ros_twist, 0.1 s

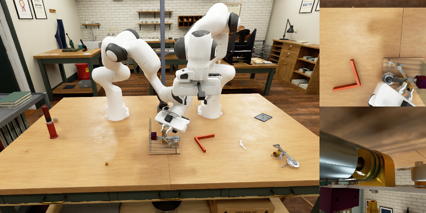R 428 -10 99, 66 -56 -50, 64 77 -1, 11. L 573 116 344, 0 0 -100, 0 -100 0, 80. Camera 1300 -54 674, -90 2 -43, 2 100 -1

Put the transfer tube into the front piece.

right_twist: {linear: {x: -0.006, y: 0.006, z: -0.022}, angular: {x: 0.00, y: 0.00, z: 0.00}}
right_gripper: {position: 0.006}
left_twist: {linear: {x: 0.000, y: 0.001, z: 0.000}, angular: {x: 0.00, y: 0.00, z: 0.00}}
left_gripper: {position: 0.080}
